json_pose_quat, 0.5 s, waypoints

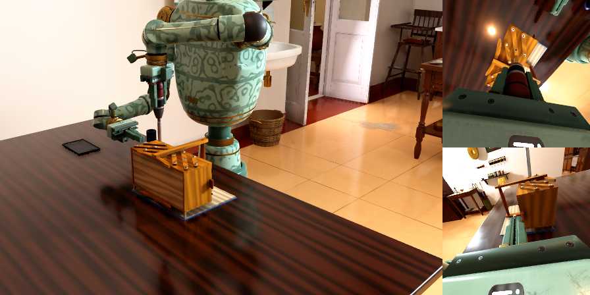R 445 51 135, -9 99 -12, 100 9 0, 2. L 492 230 317, 0 0 -100, -97 -26 0, 35. Base. Camera 1432 1478 757, -65 -67 -36, -72 70 1
{"right": {"position": [0.445, 0.051, 0.135], "rotation": [0.489, -0.504, -0.554, -0.448], "gripper": 0.002}, "left": {"position": [0.492, 0.230, 0.317], "rotation": [0.002, -0.793, 0.609, 0.001], "gripper": 0.035}, "base": [0.000, 0.000, 0.000]}

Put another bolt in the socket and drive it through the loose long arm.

{"right": {"gripper": 0.000}, "left": {"position": [0.459, 0.118, 0.316], "rotation": [-0.001, -0.793, 0.609, 0.001], "gripper": 0.025}}
